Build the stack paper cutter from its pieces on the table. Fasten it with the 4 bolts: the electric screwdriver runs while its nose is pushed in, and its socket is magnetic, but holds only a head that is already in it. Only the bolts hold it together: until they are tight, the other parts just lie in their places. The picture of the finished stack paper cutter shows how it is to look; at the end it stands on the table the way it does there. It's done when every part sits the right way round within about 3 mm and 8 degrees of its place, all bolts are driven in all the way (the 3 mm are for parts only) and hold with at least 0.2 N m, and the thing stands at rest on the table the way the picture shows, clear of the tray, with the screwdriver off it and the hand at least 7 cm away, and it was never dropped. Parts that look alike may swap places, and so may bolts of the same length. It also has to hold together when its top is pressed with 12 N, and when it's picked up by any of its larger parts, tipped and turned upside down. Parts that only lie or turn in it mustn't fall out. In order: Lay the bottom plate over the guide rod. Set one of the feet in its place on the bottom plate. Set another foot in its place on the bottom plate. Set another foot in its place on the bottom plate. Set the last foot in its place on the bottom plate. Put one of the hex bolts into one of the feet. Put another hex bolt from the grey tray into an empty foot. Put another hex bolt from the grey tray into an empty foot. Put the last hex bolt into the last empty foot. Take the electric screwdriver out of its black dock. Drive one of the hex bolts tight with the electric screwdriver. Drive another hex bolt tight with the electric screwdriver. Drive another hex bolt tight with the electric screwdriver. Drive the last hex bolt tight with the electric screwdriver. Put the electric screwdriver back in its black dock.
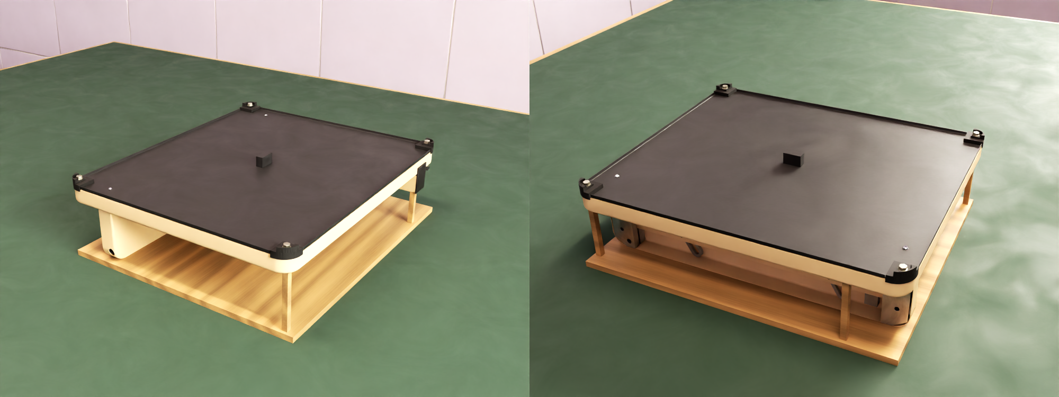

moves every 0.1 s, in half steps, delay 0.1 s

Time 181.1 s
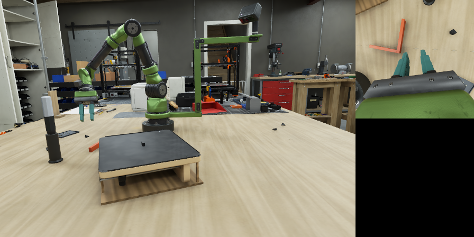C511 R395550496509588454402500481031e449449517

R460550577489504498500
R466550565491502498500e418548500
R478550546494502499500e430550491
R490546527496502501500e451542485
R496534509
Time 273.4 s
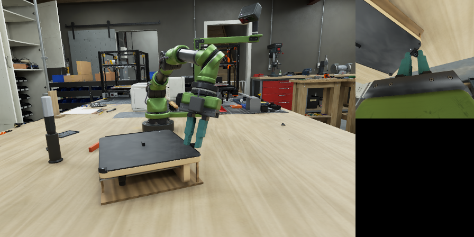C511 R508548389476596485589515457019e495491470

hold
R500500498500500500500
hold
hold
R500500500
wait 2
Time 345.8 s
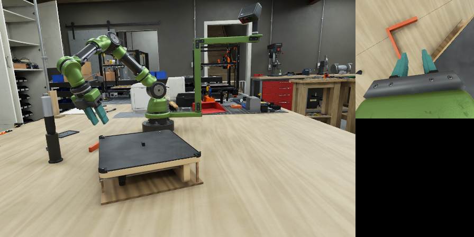C511 R423545461525592531593486465038e425465511

R429500566473494515500
R417502550473492515500
R407504534473492515500
R402506519475494514500e509496502
R401512508473494515500e496504491
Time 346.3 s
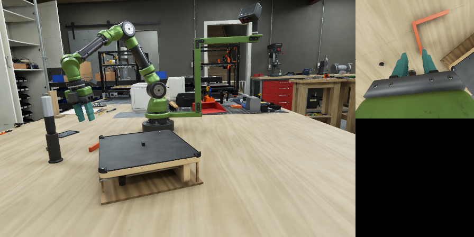C511 R399545475511599505596491474038e441451521

R402524502473494515500e483512488
R403538500472494513500e468520485
R406550495472496513500e456528479
R408556492472496513500e450534481
R411554490472496513500e446540482
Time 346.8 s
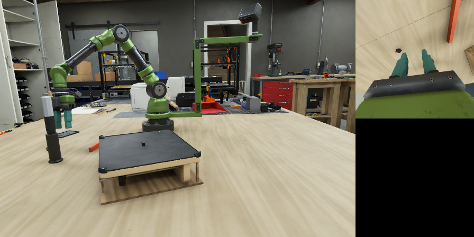C511 R374556474500598480598496480038e432457517

R424552491476496512500e449540485
R447552492483498508500e458536487
R470548495489500505500e469530489
R489538496
R500524498
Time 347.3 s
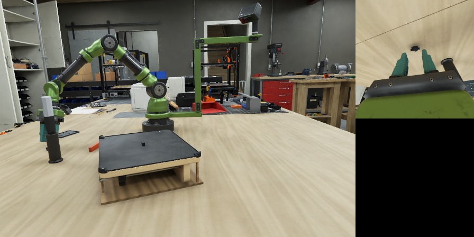C511 R361567473494594467598500482038e423465514

hold
hold
hold
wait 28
R500502500500500500496e502502491
hold
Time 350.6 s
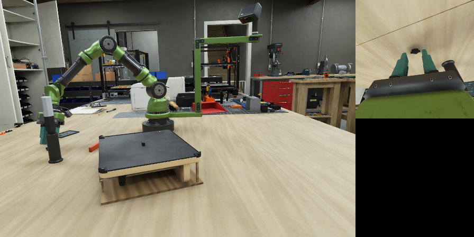C511 R361569473494594466598500482038e422466513

R500504500500498500500
R500508500500498500506e500506490
R500512500500498500500
R502512502500496500500
R502510502e500506492
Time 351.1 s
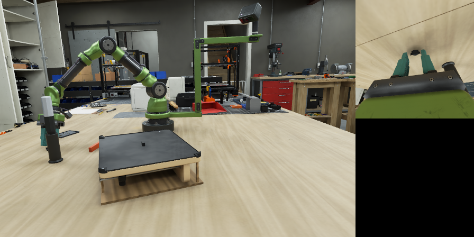C511 R362571473495594466599500484034e422467511

R502510502
R502510500e501506487
R500508502500498500500
R500506500e501506487
R498504500
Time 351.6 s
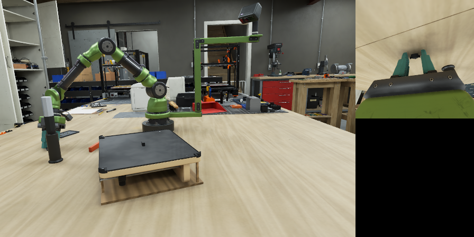C511 R362573473495594466599500485034e421469509

R500500500
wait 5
R500500500500500500497
hold
R498500500
hold
R500500500500500500497
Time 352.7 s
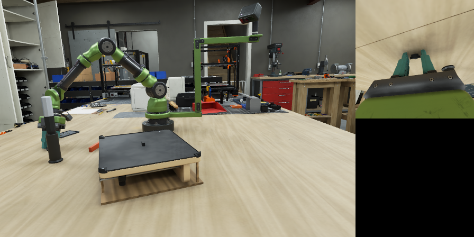C511 R362574473495594466599500486031e422469508

R500500500500500500497
hold
R500500500500500500497
hold
R500500500500500500497
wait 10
R500498500
R500492500
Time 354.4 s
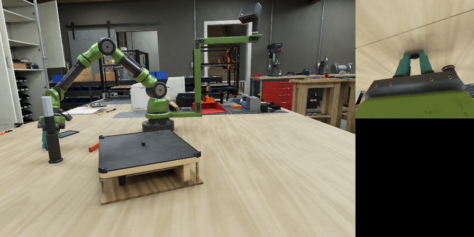C511 R362573473495594466599500486026e422469508

R502480500
R512464499504494499500e524482490
R528452498510484500500
R554442492520468499500
R573438489529454500500
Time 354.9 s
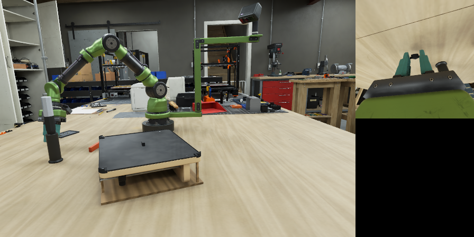C511 R368563472499596473600500498026e430463506

R584438489531448503500
R586442489532446505500
R588446490533446509500
R590452490533446511500
R590462488530446516500
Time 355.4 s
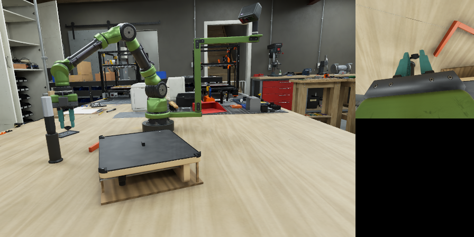C511 R391548470498600502589501545026e449453506

R589474486529446518500
R593486483527446520500
R596494478525446521500
R595498474522446524500
R592498473518448527500
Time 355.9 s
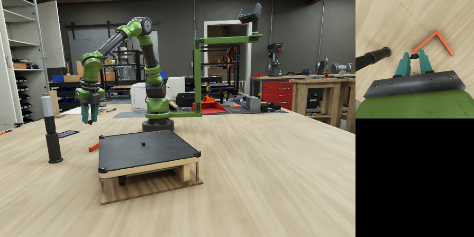C511 R415544465473595518557500582026e464448511

R594496470515448529500
R593496468513446530500
R595496466511446530500
R594498464507448531500
R597500465503448532500
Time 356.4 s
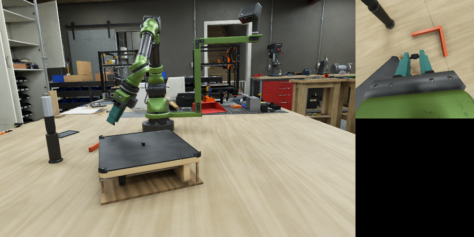C511 R440543456441580506511500599026e475447512

R599502467499446533500
R600504469497446531500
R600506471493448532500
R602506472491448531500
R600508473488450527500
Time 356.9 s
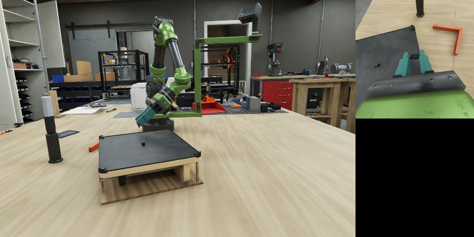C511 R467544448425559470463500593026e488450510

R581512477488458521500
R558518483491470514500
R528520489495484507500
R507516496
R498510500
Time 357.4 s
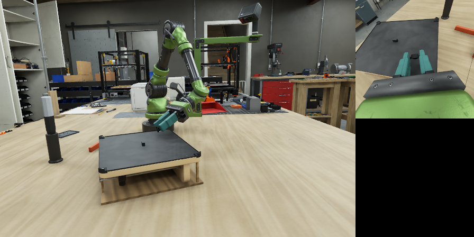C511 R480548444428547449442500581026e497454507

hold
R500500500
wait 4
R500502500
R498504500
R498506500500500502500
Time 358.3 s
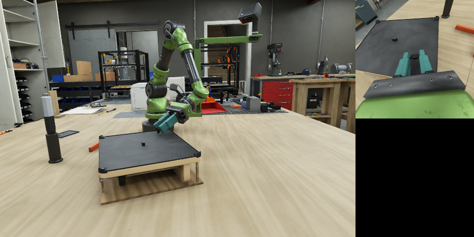C511 R480549444428547449442500582026e498455506

R500508500
R502506502500500500500
R504506501502500498500
R505506503503500495500
R505506503505500493500
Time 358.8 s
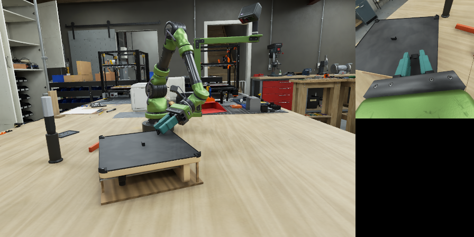C511 R480550445428548449442500582027e498455505

R505508503508500488500
R504506501508500488515
R502504500505500493511
hold
R500500500
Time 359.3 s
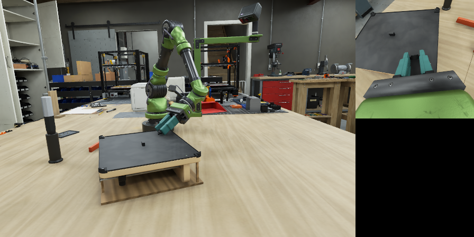C511 R481552445432555452442500582027e496454506

hold
hold
R498500500502500498500
R498500500505500493500
R498502498511500485500
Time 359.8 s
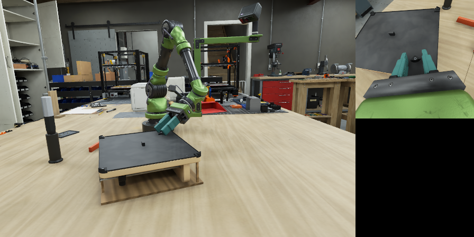C511 R481552445433557452442500582038e494453507

R500504498515500478500
R500504500519500475500
R500504500520500473500
R500504500520500471500
R500504502520500471500
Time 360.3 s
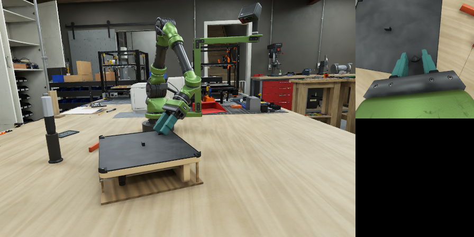C511 R481552445447576463443500582038e485449511

R502502502520500473500
R502502500520500473500
R500504500520500471500
R500504500520500471500
R500504500520500471500
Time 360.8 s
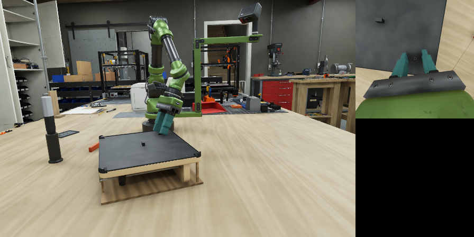C511 R481553445470593479443499582038e477448511

R500504500520500471500
R502504500518500473500
R502502500518498473500
R502502500515498478500
R502500500511500483500
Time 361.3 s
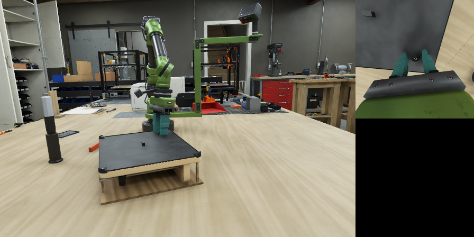C511 R482554445494600496442500582038e471449507

R500500502506500490500
hold
hold
hold
hold
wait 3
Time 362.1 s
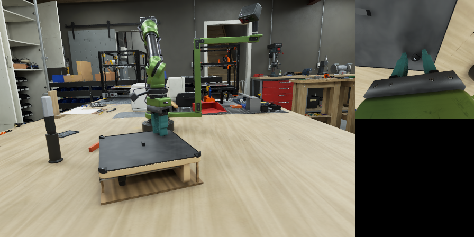C511 R482554445500600500442500582038e470450506

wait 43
R502500502
R503500503500518500500
R503500503500550500500
R500500502500574500500
R500500500500584498500
R500500500500586500500
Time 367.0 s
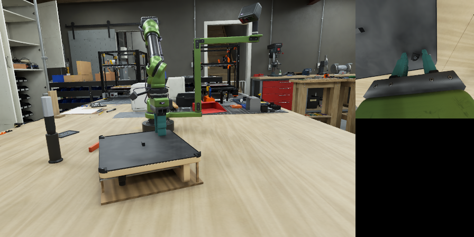C511 R482554446500600500477500597038e471449507

R500500500500584500500
R500500500500584500500
R500500500500584500500
R500500500500586500500
R500500500500584500500
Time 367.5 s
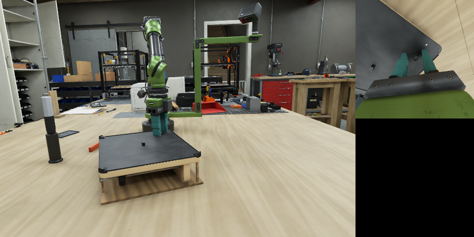C511 R482554446500600500552500585038e474449507

R500500500500566500495
R500504498500534500500
hold
hold
R500502500500500500500
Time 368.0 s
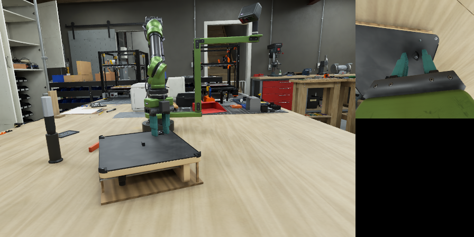C511 R482554446500600500581500559034e476449507

R500502500500500500495
hold
R500502502500500500495
hold
R500502500500500500495
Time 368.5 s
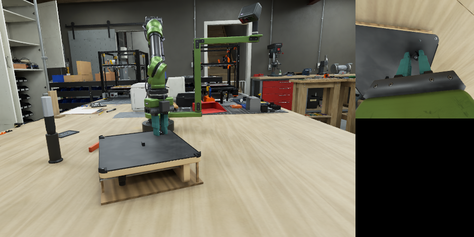C511 R482554446500600500581500559023e476449507

hold
R498502500500500500495
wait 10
R500500500
R500494500
R500484500500498500500
R503474503500494500500
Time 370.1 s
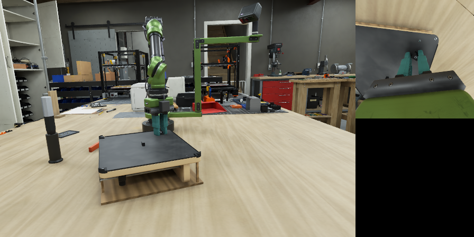C511 R482554446500600500581500559020e476449507

R509468512498488502500
R521474528494472508500
R530484540490456510500
R536492547488446511500
R537498547488448511500
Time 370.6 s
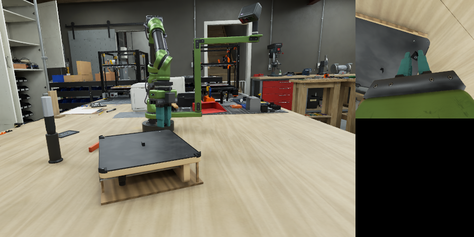C511 R486548451496600495568506573020e476446517

R526508533491464506500
R514518515494482501500
R505516505498492500500
hold
hold
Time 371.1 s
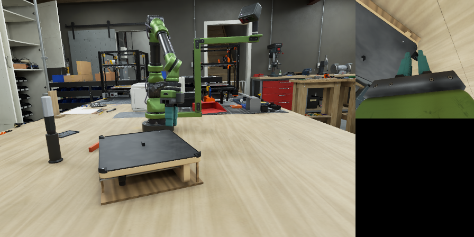C511 R492550458494599486544515589020e476444523

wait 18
R498502500
hold
R497506503
R493508504
R491510504498500498500
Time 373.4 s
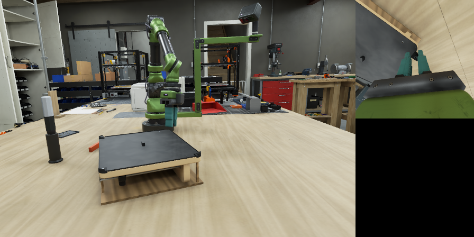C511 R491551458493599486544515589020e476444523

R491508504
R493508504
R493508504
R495508503500498500500
R495506503
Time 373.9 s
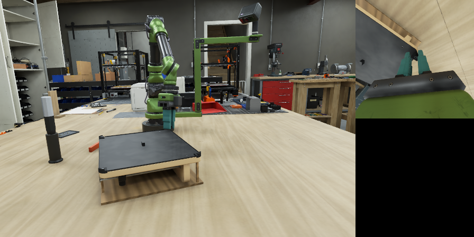C511 R489553460494599485543516589020e475444523

R494506501
R494506501
R496506501
R498506500
R500506500
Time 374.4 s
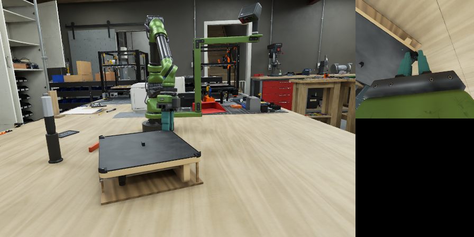C511 R488555460494599485543516589020e475445523

R500500500
hold
hold
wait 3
R500500500500500500514
R500500500498500500505
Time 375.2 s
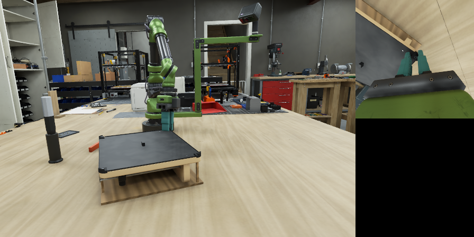C511 R488555460494599485543516589020e475445523

hold
R500500500500500500500
hold
R500500500500500500495
hold
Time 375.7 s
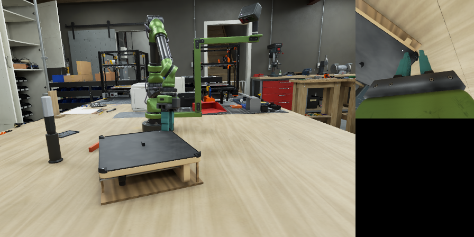C511 R488555460494599485543516589025e475444523

hold
R500500500500500500496
R500496498
R499494496
R497496495
